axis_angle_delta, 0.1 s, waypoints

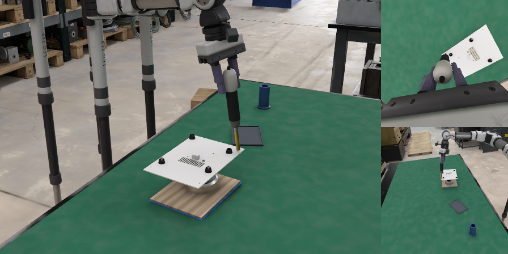R 707 -393 282, 23 3 -97, -46 -88 -13, 35. Base. Camera 1157 -1436 670, -43 81 -40, 88 47 -1

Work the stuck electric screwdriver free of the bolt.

position: -0.4 -0.4 -0.5; rotation: 0.88 0.31 -0.35 3.1; gripper: 0.1
base: 0.0 0.0 0.0
